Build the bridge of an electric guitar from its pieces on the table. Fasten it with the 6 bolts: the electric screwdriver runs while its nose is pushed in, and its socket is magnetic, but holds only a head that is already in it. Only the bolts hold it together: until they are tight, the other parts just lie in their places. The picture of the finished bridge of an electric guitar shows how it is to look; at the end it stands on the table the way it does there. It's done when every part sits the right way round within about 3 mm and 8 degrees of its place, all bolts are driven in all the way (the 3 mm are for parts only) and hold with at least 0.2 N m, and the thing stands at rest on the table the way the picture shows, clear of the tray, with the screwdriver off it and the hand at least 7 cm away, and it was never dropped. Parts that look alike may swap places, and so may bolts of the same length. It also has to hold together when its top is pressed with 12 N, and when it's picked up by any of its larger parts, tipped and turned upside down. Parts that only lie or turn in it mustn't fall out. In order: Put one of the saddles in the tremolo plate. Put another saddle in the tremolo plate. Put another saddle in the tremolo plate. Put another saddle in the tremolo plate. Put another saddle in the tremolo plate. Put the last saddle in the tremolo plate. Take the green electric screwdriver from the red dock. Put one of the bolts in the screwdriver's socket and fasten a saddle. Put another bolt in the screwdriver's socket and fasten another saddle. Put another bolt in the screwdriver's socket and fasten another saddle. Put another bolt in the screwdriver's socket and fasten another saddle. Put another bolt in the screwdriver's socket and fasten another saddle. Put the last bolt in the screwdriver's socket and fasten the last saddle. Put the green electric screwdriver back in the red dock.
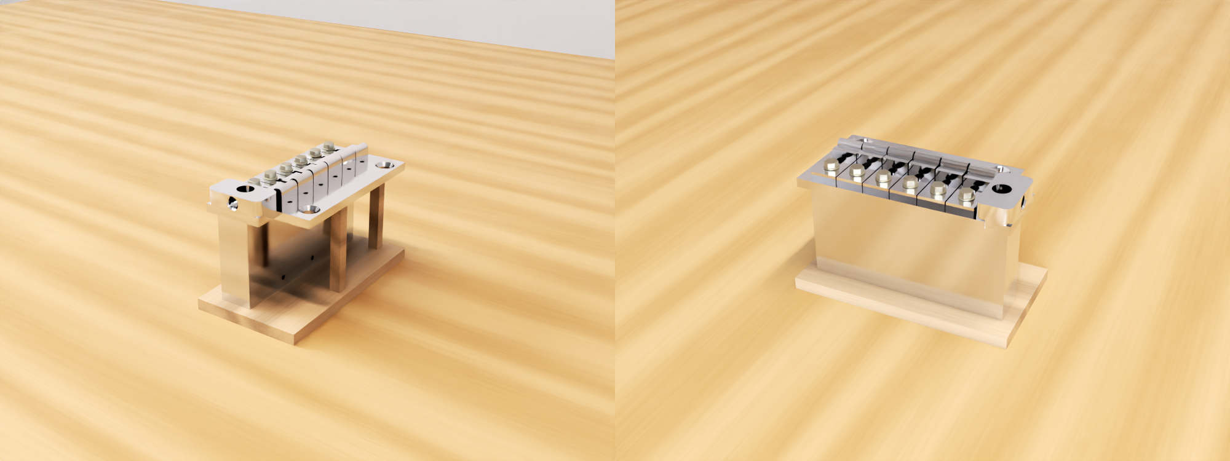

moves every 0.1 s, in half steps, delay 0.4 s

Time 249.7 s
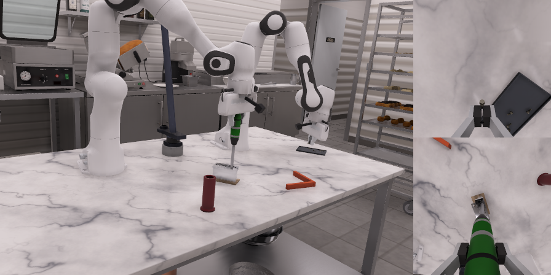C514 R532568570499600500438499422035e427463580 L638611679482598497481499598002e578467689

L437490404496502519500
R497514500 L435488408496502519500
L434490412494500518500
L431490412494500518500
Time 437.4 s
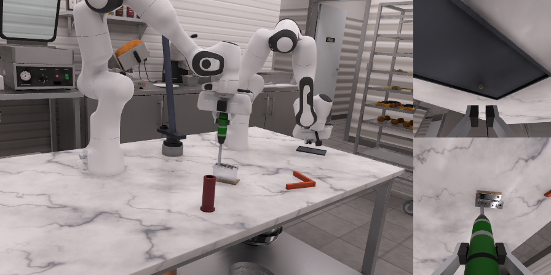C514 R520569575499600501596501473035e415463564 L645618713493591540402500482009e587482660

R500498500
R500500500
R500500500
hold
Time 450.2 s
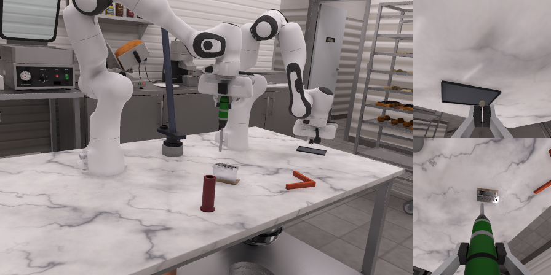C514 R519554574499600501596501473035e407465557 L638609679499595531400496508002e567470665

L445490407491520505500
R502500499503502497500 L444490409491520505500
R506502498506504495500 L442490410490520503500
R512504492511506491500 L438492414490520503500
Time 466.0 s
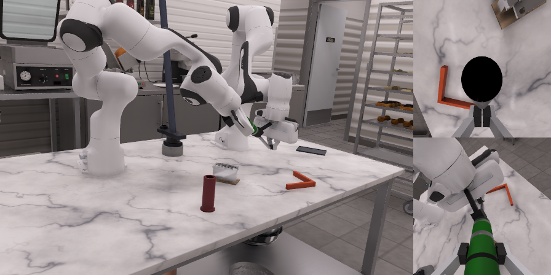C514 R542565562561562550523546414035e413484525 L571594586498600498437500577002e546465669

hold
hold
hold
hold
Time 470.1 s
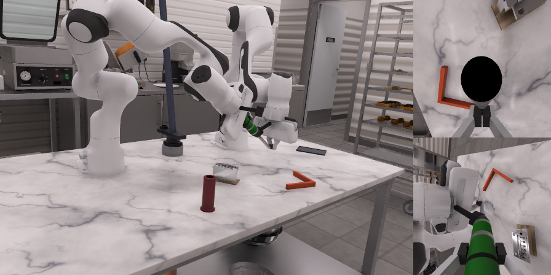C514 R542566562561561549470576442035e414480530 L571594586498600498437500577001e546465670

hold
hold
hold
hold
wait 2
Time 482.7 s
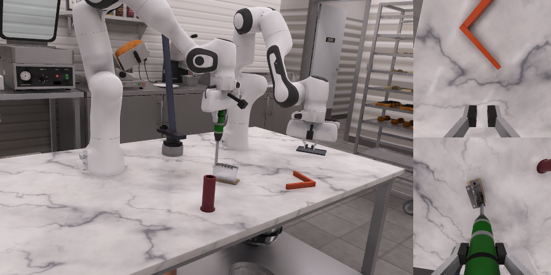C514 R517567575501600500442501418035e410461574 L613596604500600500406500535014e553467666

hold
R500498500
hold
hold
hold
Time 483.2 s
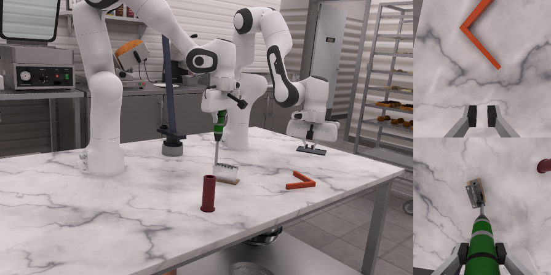C514 R517567575501600500442501418035e411461574 L613596604500600500406500535014e553467666

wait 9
R500502500
R500504500
R498506501
R498510501
R498512501
R498514501
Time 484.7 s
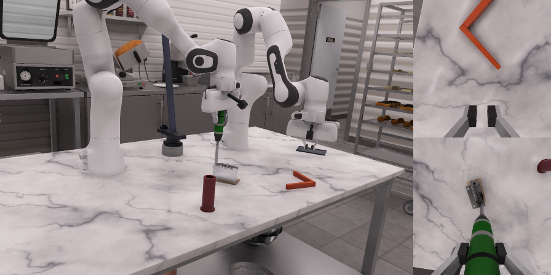C514 R517567575500600501442501418035e411461574 L613596604500600500406500535014e553467666

R498514501
R498514501
R499514498
R499516498
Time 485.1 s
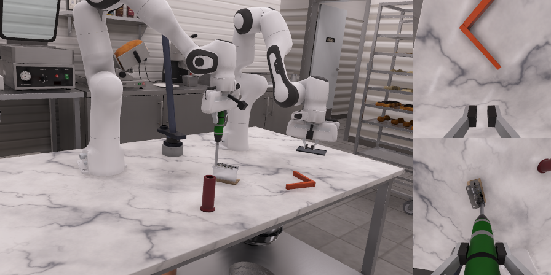C514 R517568575500600500442500418035e411461574 L613596604500600500406500535014e553467666

hold
R498516501
hold
R497516500
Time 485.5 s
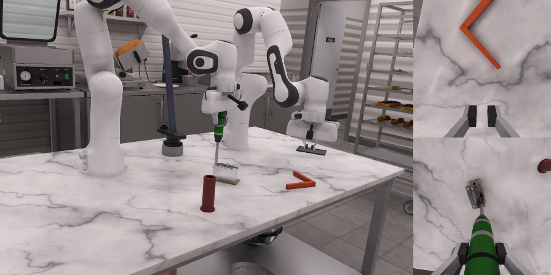C514 R517568575500600500442500418035e412461575 L613596604500600500406500535014e553467666

hold
hold
hold
hold
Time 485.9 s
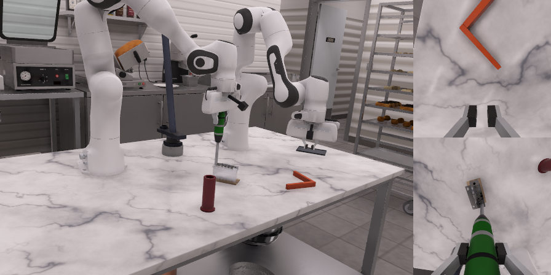C514 R517568575500600500442500418035e412461575 L613596604500600500406500535014e553467666

hold
R498516501
hold
hold
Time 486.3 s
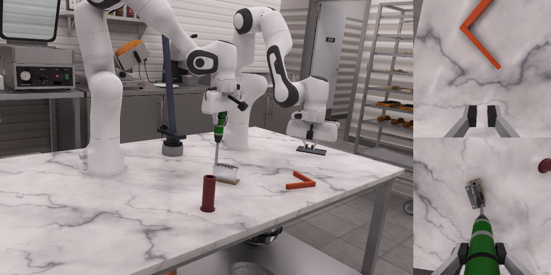C514 R517569575500600501442500418035e412461575 L613596604500600500406500535014e553467666

hold
R497516500
hold
hold
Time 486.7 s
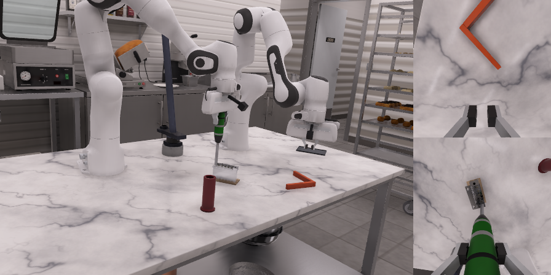C514 R517569575500600500442500418035e412461575 L613596604500600500406500535014e553467666

hold
hold
R498516501
hold
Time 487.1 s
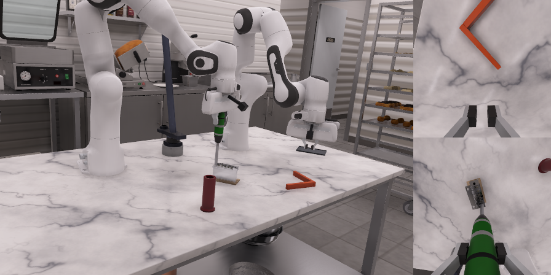C514 R517569575500600500442500418035e412461575 L613596604500600500406500535014e553467666

R497516500
R497516500
hold
hold
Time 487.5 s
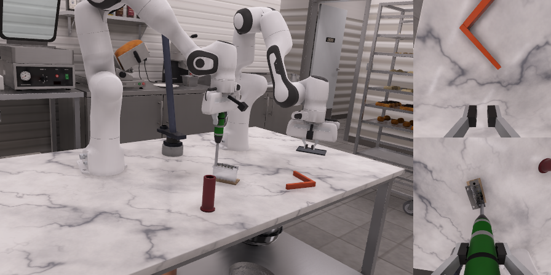C514 R517569575500600500442500418035e412461575 L613596604500600500406500535014e553467666

hold
hold
hold
R497516500
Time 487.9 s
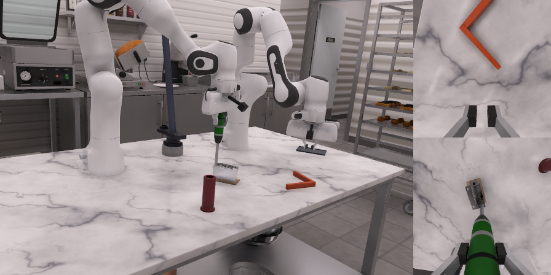C514 R517569575500600500442500418035e412461575 L613596604500600500406500535014e553467666

hold
hold
R497514500
R497510500
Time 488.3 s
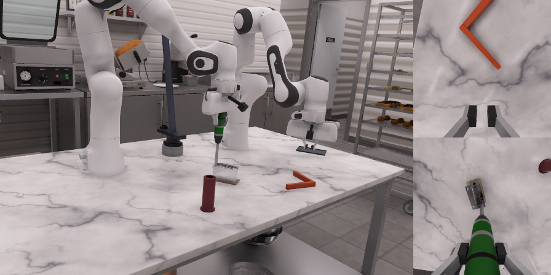C514 R517569575500600500443500418035e412461575 L613596604500600500406500535014e553467666

R497504500
R500500500
R500498500
R500498500
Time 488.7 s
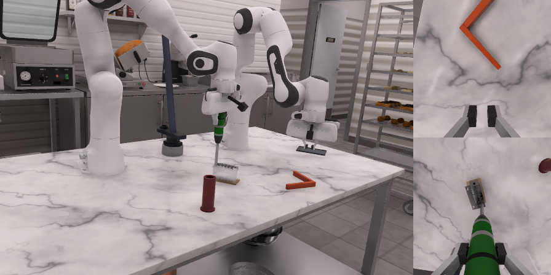C514 R517569575500600500442500418035e412461575 L613596604500600500406500535014e553467666

R497500500
hold
hold
hold
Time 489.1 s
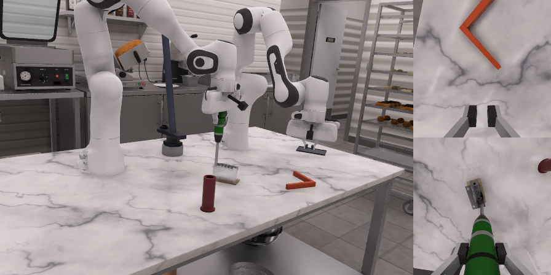C514 R517568575500600500442500418035e412461575 L613596604500600500406500535014e553467666

hold
hold
hold
hold
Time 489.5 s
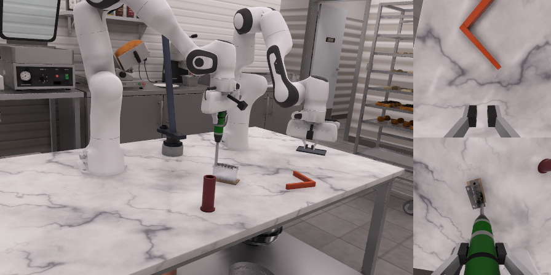C514 R517568575501600500442501418035e411461574 L613596604500600500406500535014e553467666

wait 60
R500500500
R501498502
R501496502
hold
R500494500
R500492500
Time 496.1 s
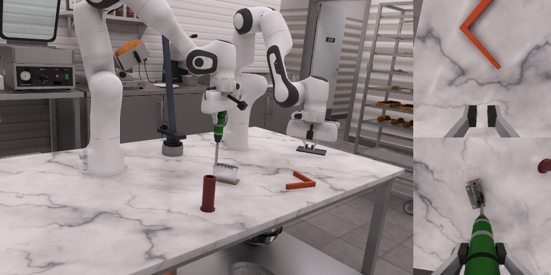C514 R516568575501600500442501418035e411461574 L613596604500600500406500535014e553467666

hold
R500492500
R500492500
R502490499
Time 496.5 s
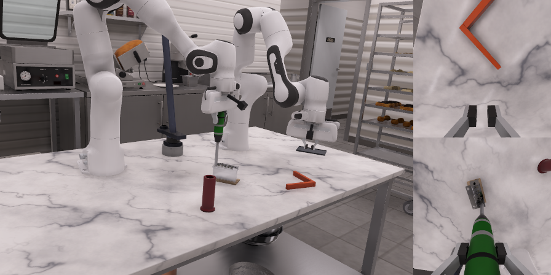C514 R516568575501600500442500418035e411461574 L613596604500600500406500535014e553467666

R500484500
R499478498
R497466484500506500500e479502484
R497454466500512500500
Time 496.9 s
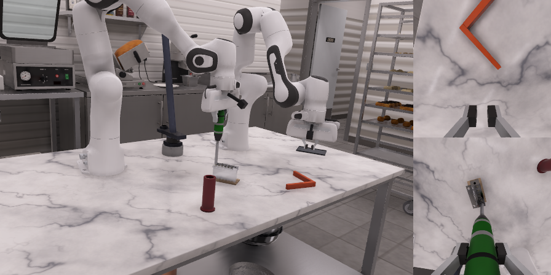C514 R516567575501600500442501418035e410461574 L613596604500600500406500535014e553467666

R495450441500520500500
R494458421501526502500
R494468409501532502500
R491476403500534500500
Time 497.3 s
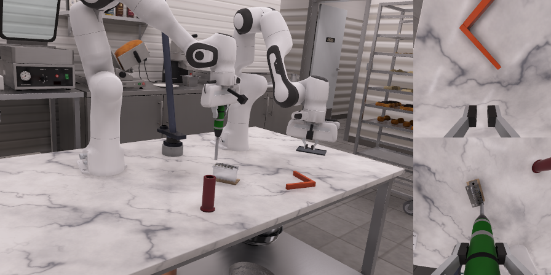C514 R516561573501600500440500420035e407461573 L613596604500600500406500535014e553467666

R489480400499534498500
R486484399500532500500
R486484399498534501500
R487486398498534501500e513500494
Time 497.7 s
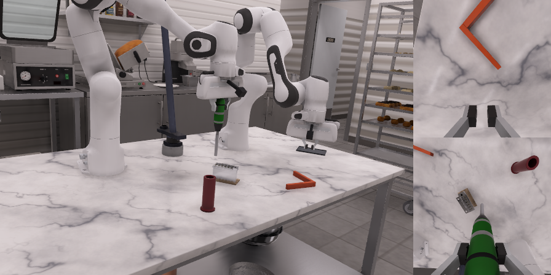C514 R515553556500600501425501434035e403461570 L613596604500600500406500535014e553467666

R490490401500532500500
R491494406499530498500
R490500417497528500500
R489504428498524501500
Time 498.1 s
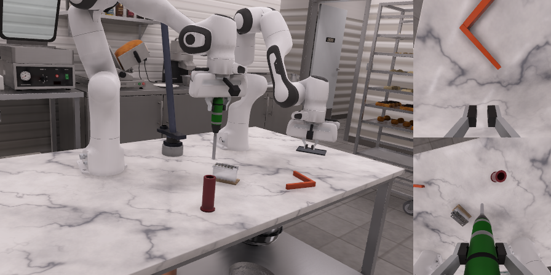C514 R512550534500600500411500455035e403461570 L613596604500600500406500535014e553467666

R493510448500518500500
R497514466499512498500
R500516484
R500514497
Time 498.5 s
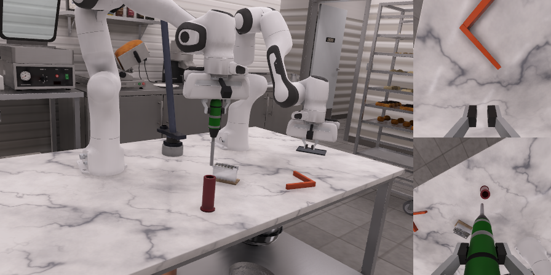C514 R510549515500600500403500476035e408461570 L613596604500600500406500535014e553467666

R500508500
hold
hold
hold
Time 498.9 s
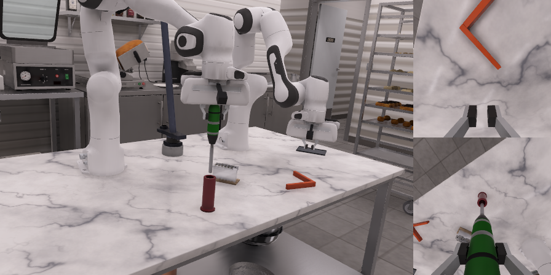C514 R509553508501600500401501483035e413462570 L613596604500600500406500535014e553467666

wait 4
R500504500
R498512501
R498528501
R498542501
R498552501
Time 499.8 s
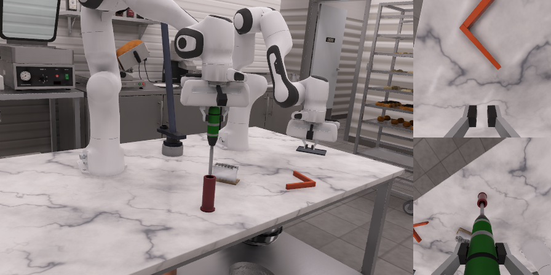C514 R509553508501600500401501483035e414462570 L613596604500600500406500535014e553467666

R499554498
R499556498
R500556497
R502552499
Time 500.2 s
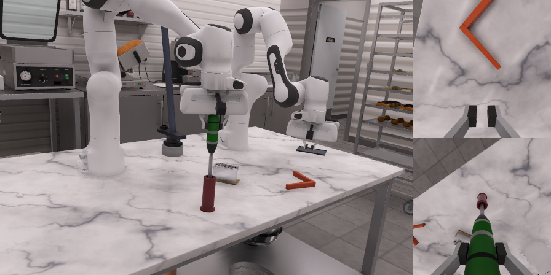C514 R509561509501600500401501483035e417462570 L613596604500600500406500535014e553467666

R502546499
R502536499
R500524500
R500512500
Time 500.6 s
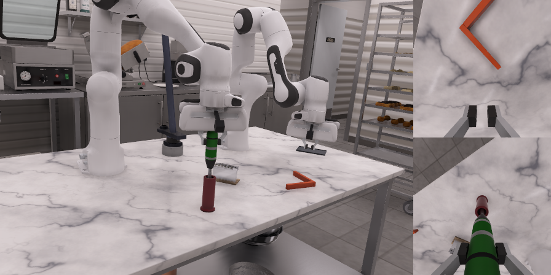C514 R509573508501600500401501483035e425463571 L613596604500600500406500535014e553467666

R498506501
R500502500
hold
hold
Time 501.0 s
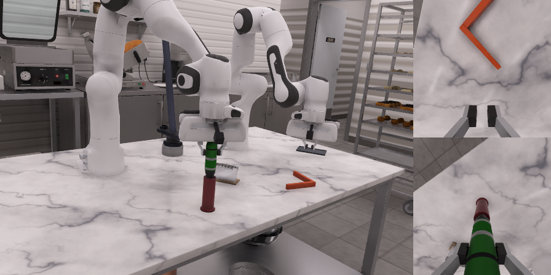C514 R509580508501600500401501483035e432465572 L613596604500600500406500535014e553467666

R500500500
hold
hold
hold
hold
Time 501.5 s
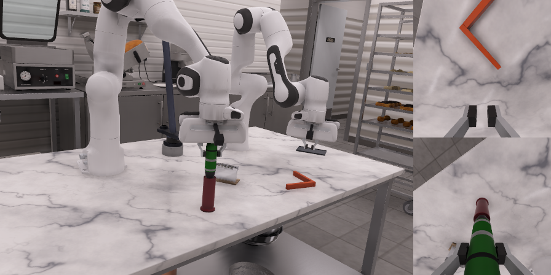C514 R509581508501600500401501483035e433465572 L613596604500600500406500535014e553467666

hold
hold
hold
hold
R500500500500500500535
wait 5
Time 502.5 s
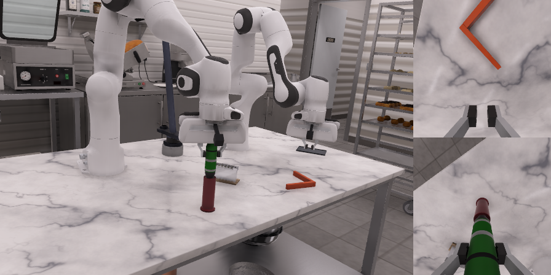C514 R509581508501600500401501483036e433465572 L613596604500600500406500535014e553467666

R500496500
R500488500
R500474500
R500456500
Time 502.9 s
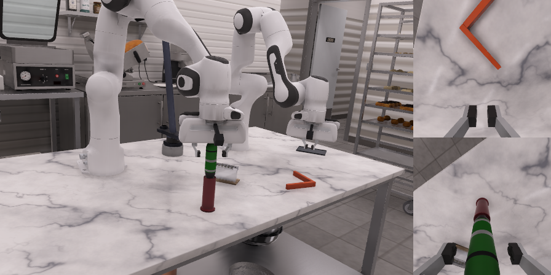C514 R509581508501600500401501483070e433465572 L613596604500600500406500535014e553467666

R500442500
R502438499
R502444499
R500452500
